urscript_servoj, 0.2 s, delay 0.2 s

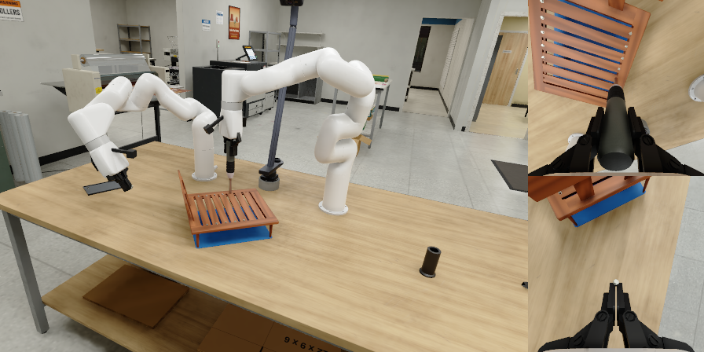R joints 109 -57 -99 105 -28 71 -88, 565 -316 157, -14 48 -86, 97 26 -1, 2. L joints -53 16 117 118 -16 70 41, 296 -45 267, 2 0 -100, -50 -87 -1, 32. Camera 1315 540 646, -85 -37 -38, -42 91 5
servoj([1.9016, -0.9947, -1.7298, 1.8239, -0.4865, 1.2426, -1.5333]) # right
rq_move(250) # right
servoj([-0.9166, 0.2857, 2.0428, 2.0523, -0.2857, 1.2261, 0.7172]) # left
rq_move(165) # left

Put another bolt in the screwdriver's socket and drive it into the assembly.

servoj([1.9044, -0.9904, -1.7248, 1.8216, -0.4836, 1.2440, -1.5280]) # right
rq_move(254) # right
servoj([-0.9165, 0.2887, 2.0368, 2.0668, -0.2841, 1.2119, 0.7142]) # left
rq_move(255) # left
